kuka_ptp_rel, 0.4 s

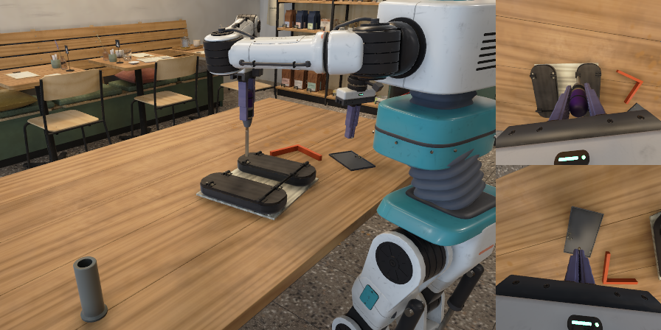R joints 66 40 -79 105 67 -89 73, 452 -168 89, 8 -1 -100, 17 99 0, 2. L joints 85 38 -80 85 85 -96 -102, 527 214 204, 1 0 -100, 52 -86 0, 32. Torso joints 388. Base. Camera -483 880 565, 76 -51 -40, -55 -83 0

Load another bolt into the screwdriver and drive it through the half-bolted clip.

R: PTP_REL {A1 3.57, A2 -4.06, A3 -0.92, A4 -6.33, A5 6.53, A6 -2.39, A7 -31.53}
R: GRIP(0.0)
L: PTP_REL {A1 0.02, A2 0.00, A3 0.00, A4 0.05, A5 0.00, A6 -0.02, A7 0.05}
L: GRIP(0.0)
